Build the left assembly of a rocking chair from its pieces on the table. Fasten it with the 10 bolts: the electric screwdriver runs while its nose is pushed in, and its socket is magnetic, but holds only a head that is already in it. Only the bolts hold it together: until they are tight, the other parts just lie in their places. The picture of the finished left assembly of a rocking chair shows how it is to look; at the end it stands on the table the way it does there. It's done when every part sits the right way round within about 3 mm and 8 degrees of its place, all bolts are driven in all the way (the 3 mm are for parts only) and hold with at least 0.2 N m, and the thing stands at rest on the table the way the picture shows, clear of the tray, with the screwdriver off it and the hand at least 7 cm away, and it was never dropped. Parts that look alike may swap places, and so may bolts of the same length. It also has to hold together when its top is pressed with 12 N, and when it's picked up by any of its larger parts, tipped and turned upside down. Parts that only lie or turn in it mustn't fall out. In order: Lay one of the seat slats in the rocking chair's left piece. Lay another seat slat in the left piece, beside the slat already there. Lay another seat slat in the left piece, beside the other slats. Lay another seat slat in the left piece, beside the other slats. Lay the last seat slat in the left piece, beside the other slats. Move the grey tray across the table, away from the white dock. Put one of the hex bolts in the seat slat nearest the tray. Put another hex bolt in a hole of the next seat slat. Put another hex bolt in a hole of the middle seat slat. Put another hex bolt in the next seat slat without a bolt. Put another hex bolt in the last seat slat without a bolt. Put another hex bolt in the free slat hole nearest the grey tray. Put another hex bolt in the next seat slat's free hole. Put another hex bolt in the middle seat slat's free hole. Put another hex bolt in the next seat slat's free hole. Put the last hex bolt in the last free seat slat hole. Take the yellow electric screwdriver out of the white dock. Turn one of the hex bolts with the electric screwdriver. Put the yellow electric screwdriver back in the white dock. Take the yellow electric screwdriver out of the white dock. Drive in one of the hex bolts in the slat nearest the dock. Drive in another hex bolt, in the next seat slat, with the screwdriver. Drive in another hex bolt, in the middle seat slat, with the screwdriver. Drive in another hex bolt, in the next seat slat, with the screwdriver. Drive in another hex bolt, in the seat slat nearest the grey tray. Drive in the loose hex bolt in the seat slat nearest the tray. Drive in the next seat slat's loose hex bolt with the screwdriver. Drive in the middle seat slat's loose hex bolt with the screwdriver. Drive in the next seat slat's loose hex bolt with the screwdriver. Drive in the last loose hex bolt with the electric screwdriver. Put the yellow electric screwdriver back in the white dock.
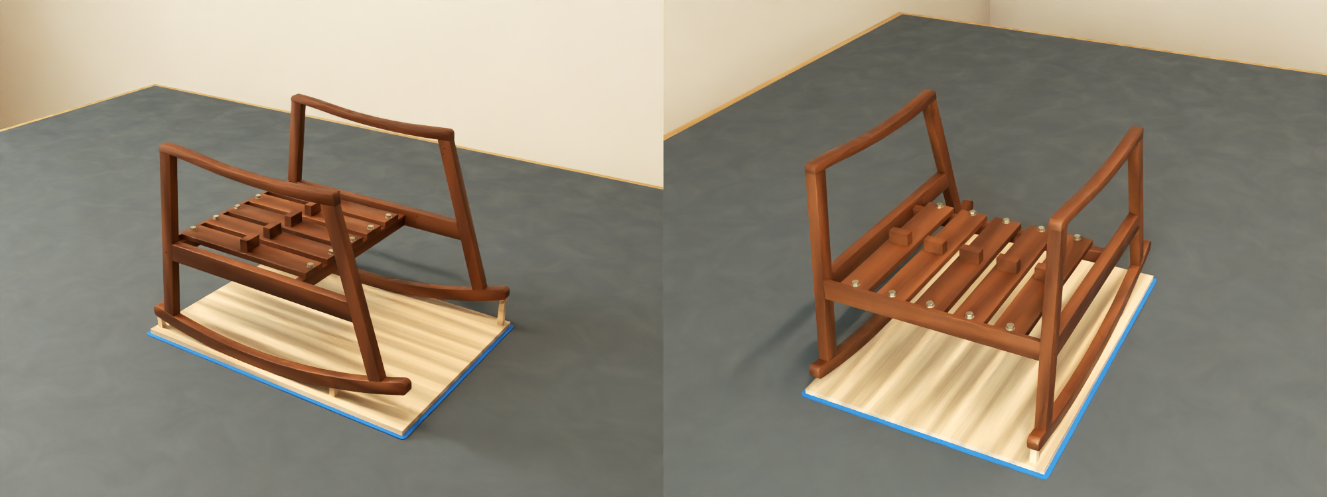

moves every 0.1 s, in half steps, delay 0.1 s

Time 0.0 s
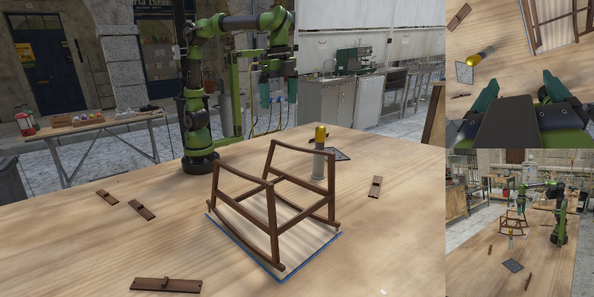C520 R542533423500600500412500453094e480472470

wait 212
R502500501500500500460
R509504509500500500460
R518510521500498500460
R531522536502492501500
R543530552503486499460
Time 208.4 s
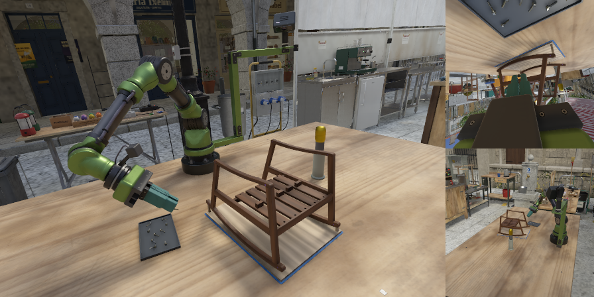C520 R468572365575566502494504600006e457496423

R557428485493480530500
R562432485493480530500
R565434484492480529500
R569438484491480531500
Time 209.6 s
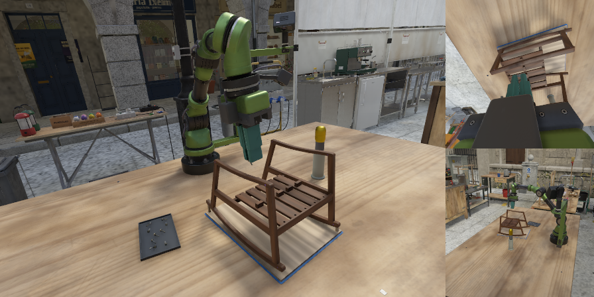C520 R518548354504600499450503587006e495494430

R555564459481488537500
R541576460484490530500
R526578466488494523500
R514566478491496513500
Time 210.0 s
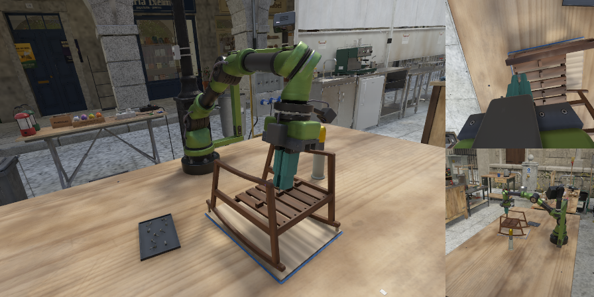C520 R527563346481597487444500583006e507507425

R504550488
R500532496
R499520497500500500500
R498514499
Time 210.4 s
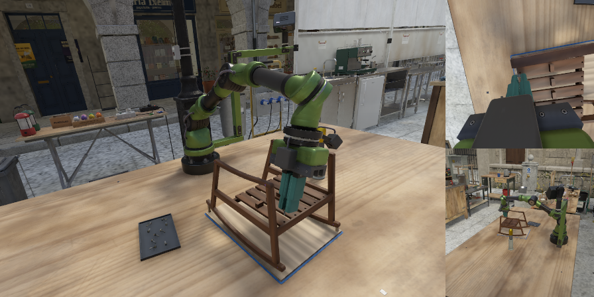C520 R528571344479597485443501582006e509509424

R498510499
R500508500
R499506502
R499504502
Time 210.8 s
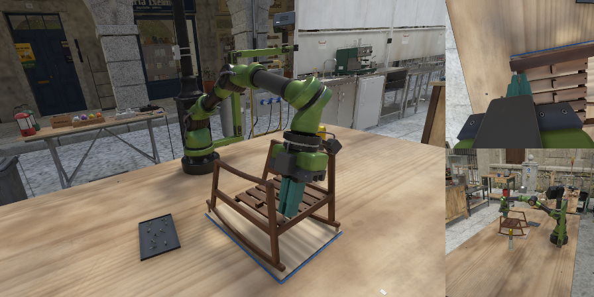C520 R527573344479596485443500582006e509510424

hold
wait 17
R500504500
hold
R502506501
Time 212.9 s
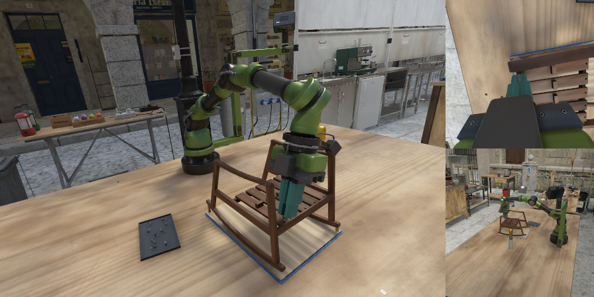C520 R527573344479597485443500582006e509510424

hold
R500504500
R500504500
R500504500
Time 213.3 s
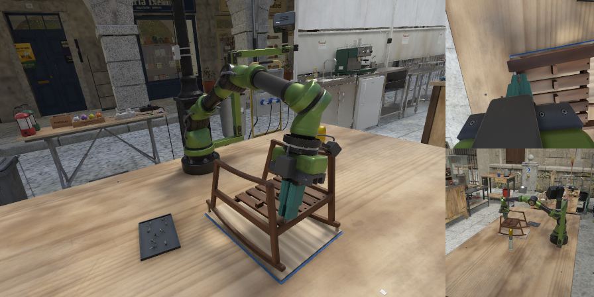C520 R527574344479597485443501582006e509510424

R500504500
hold
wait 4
R500502500
R500504500500500500515
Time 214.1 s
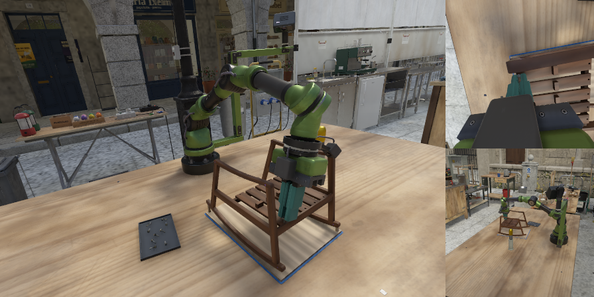C520 R527575344479597485443501582006e509510424

R500504500500500500508
hold
hold
hold
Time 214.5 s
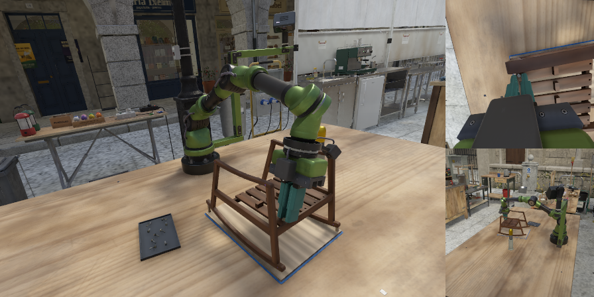C520 R527575344479597485443501582014e509510424

R500498500
hold
hold
hold
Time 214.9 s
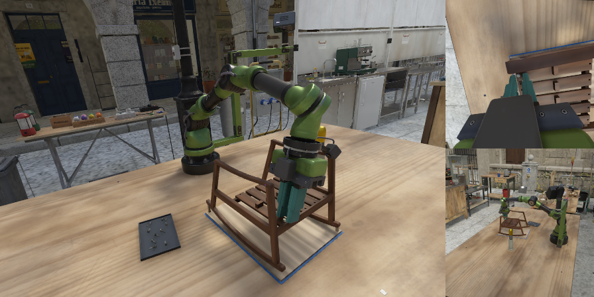C520 R527575344479597485443501582014e509510424

hold
hold
hold
hold
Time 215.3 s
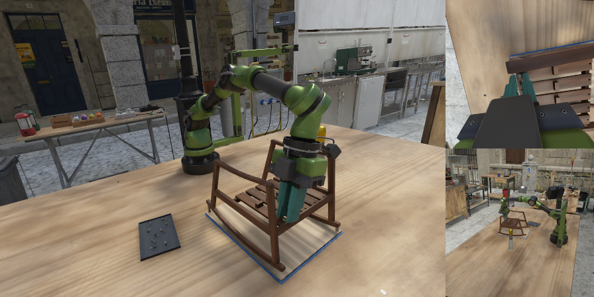C520 R527575344479597485443501582014e509510424

hold
hold
hold
hold
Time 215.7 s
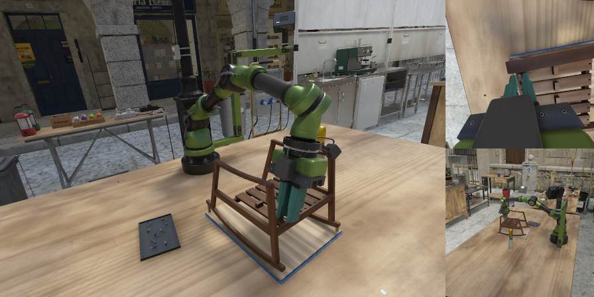C520 R527575344479597485443501582014e509510424

hold
hold
hold
hold
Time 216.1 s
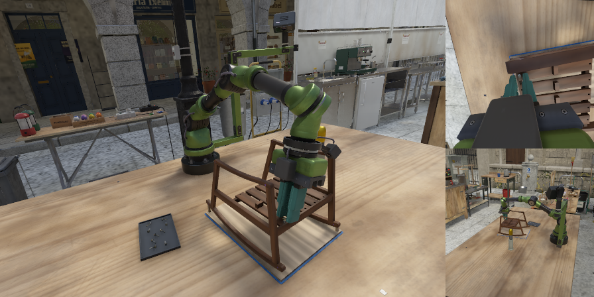C520 R527575344479597485443501582014e509510424

hold
hold
hold
hold
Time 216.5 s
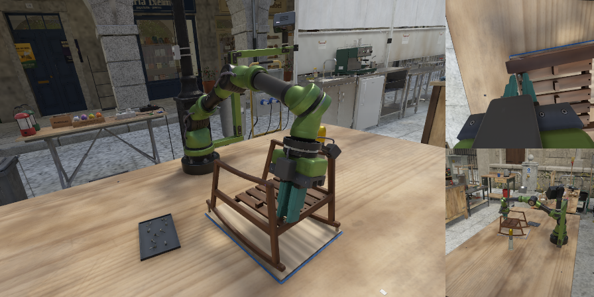C520 R527575344479597485443501582014e509510424

hold
hold
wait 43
R500494500
R502484501
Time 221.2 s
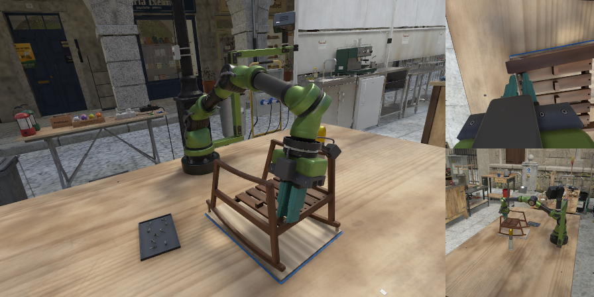C520 R527575344479597485443501582014e509510424

R500472504
R498464512501502498500
R491448522504506493500
R483426532506510485500
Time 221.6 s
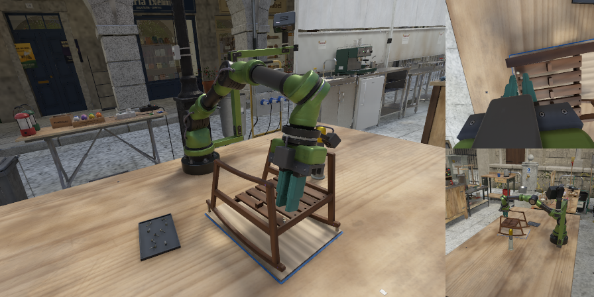C520 R527567347481597486445501583014e508505427

R473416538508516475500
R464418540514522464500
R448432536517526459511
R428450526517528459500
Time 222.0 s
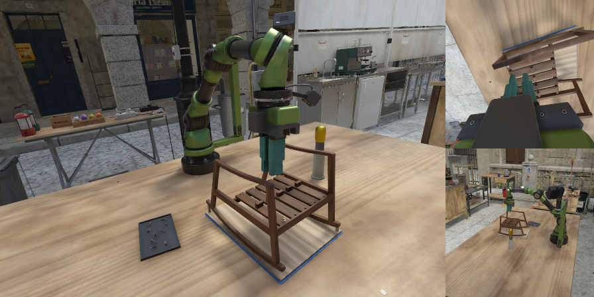C520 R519550355503600495459506591014e496492433

R414474518515528458500
R408498513514528460500
R408520508512528464500
R409536507511528465500
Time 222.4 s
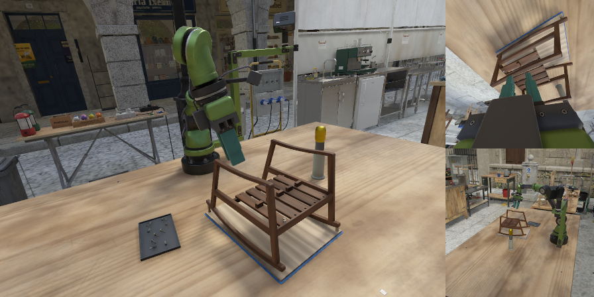C520 R499548358533594501481505598025e481486435

R411544506509526466500
R415548503506524467500
R418552502505524469500
R421554504504524471500
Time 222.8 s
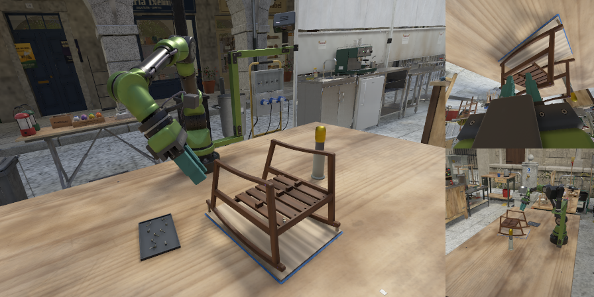C520 R480558359556583498501502600025e470487431

R422558507502524470500
R423558510500524470500
R426560513497524471500
R428562517495524470500
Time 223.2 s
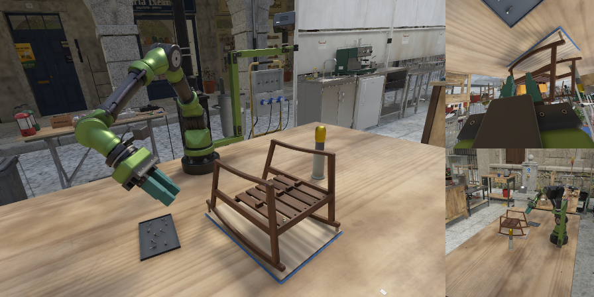C520 R464571361572568486519500598025e458492426

R432566523494524472500
R436568532492522476500
R448564531494516481500
R465558525496510487500
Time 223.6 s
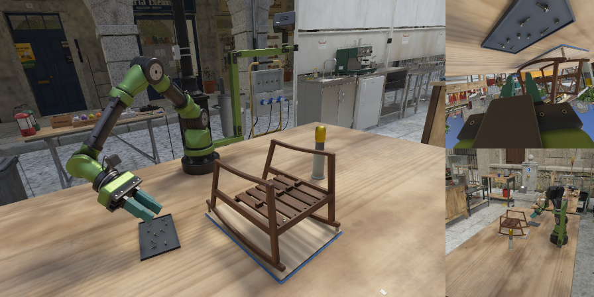C520 R450585367580553471534500594025e444500423

R483548516
R491536509
R495524504500500500500
R499516502
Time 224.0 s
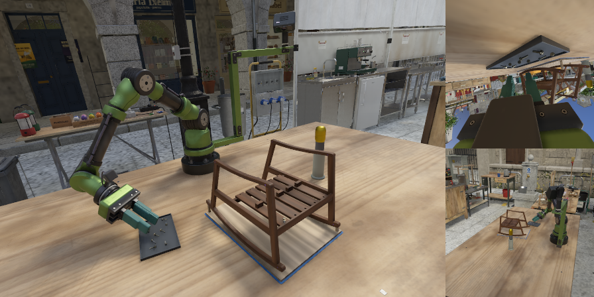C520 R447594370581550469536500593025e439506421

R502510501
R502508501
R502506501
hold
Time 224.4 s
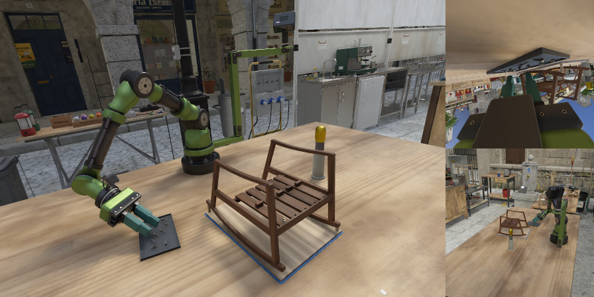C520 R448596370581550469536500593025e439507420

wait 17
R500500500500500500485
R501504503
R503506504e507504495
R501506503
R500506500e510506489
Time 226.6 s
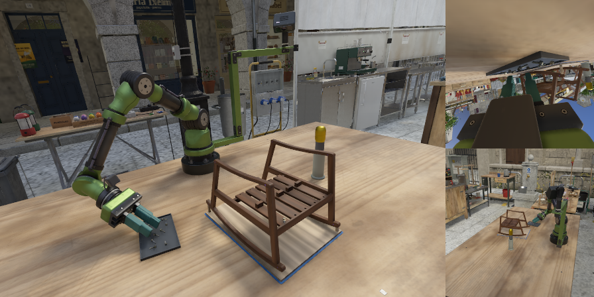C520 R448596370581550469536500593010e439507420

R500508500
R502510501
R500510500
R500508500
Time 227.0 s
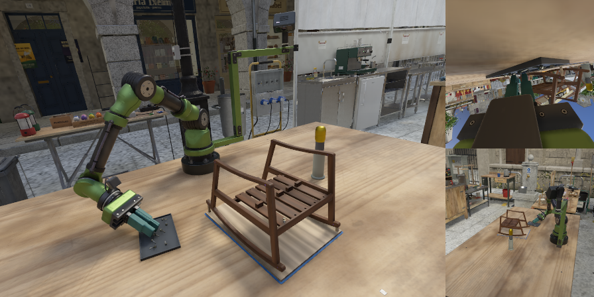C520 R448598371581550469536500593010e440509418

R500506500
R500504500
R500502500
R500502500500500500490
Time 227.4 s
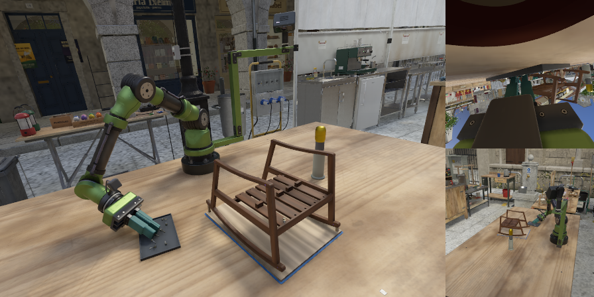C520 R448599370581550469536500593010e440509418

hold
hold
hold
hold
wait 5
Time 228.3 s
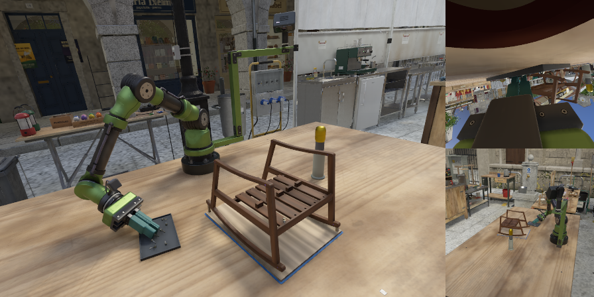C520 R448599370581550469536500593006e440510418

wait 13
R502500501
R502490501
R505478498499500502500
R517462493496498503500
R533450488495492506500
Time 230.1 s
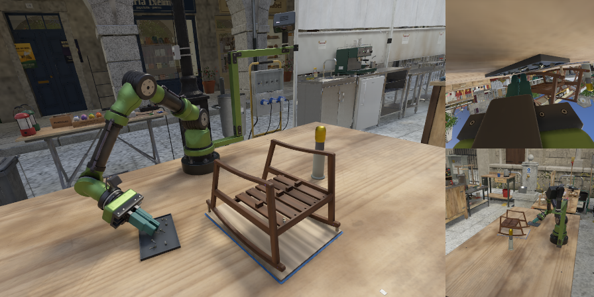C520 R450595370580551469536501593006e442506419

R549436485491484513500
R557428485486478522500
R562424485480470530500
R562426485476462533500
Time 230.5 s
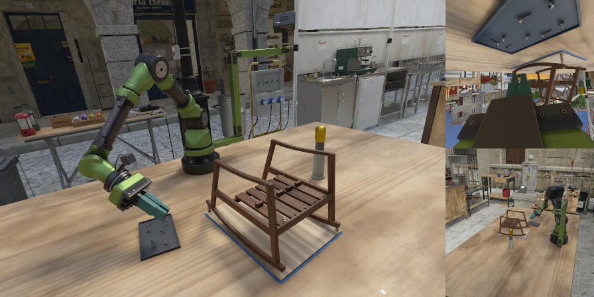C520 R462580367576560476519516597006e454493426

R559428486474458534500
R558428487474458532500
R561428487474458532500
R562432485474456532500
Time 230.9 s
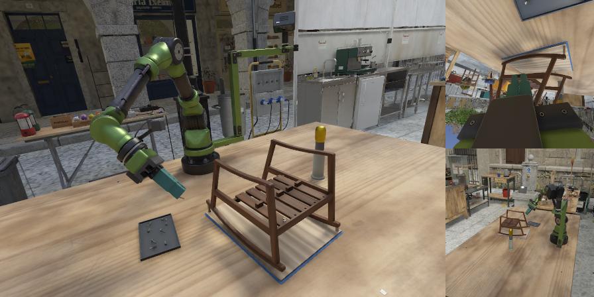C520 R475564364565575485482534592006e465484435

R565434484474456532500
R569438484475456530500
R573446486475456530500
R576454488475456530500
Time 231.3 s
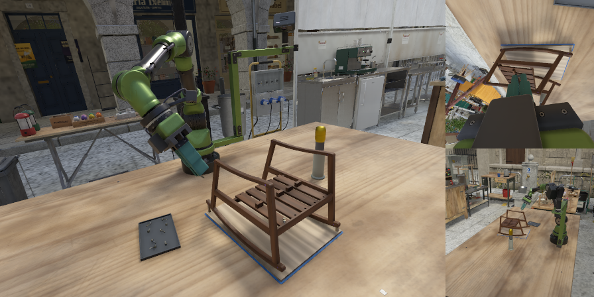C520 R490551360550586489444541572006e472481441

R580464485475456530500
R585476483475456530500
R590490483476456533500
R587504484478456534500
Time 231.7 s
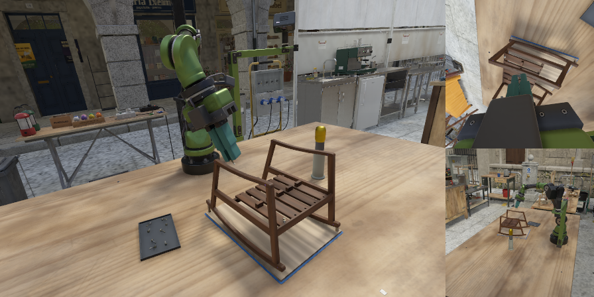C520 R508545357532594487416535541006e480482441

R582520486478456534500
R575536485478458534500
R570552482481460533500
R561566482483466529500
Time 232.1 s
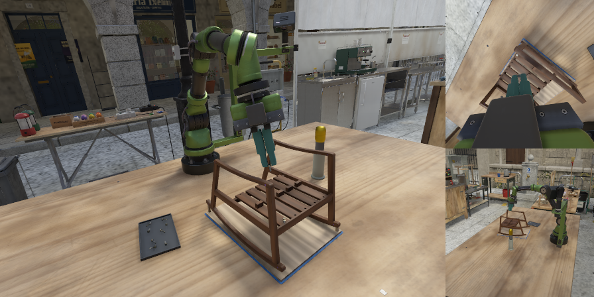C520 R525552353512597479401514507006e491486437

R544574485485474524500
R529570488492484516500
R515558492496492507500
R507542495498496504500
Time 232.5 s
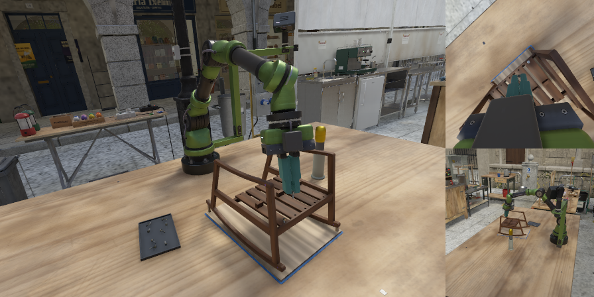C520 R532567350503596473400501493006e499492434

R503528499
R500518500
R500512500
R501510498
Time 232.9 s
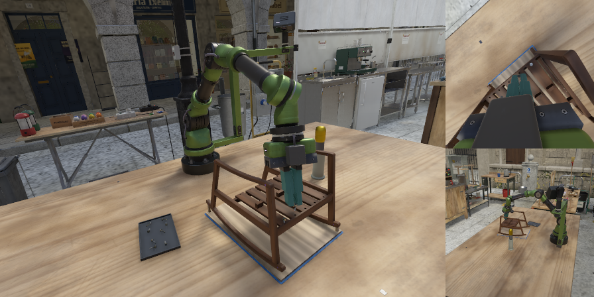C520 R532572350502596473400500492006e500493433

R503508499
R501506498
hold
hold
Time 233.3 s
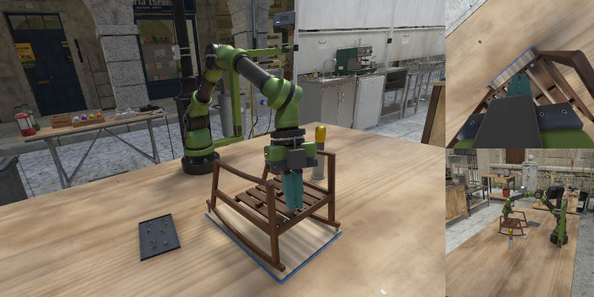C520 R533573350503596473400500492006e500494432

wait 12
R499504502
hold
R502504501
R502504501
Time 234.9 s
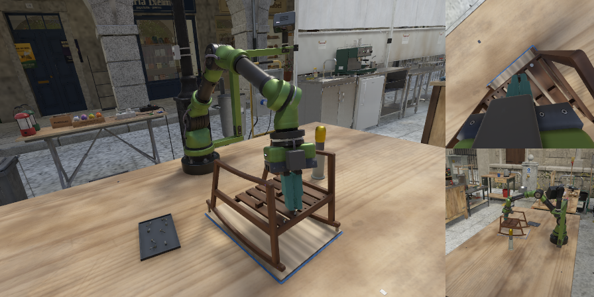C520 R532573350503596473400500492006e500494432

R500506500
R500506500
R500504500
R500504500
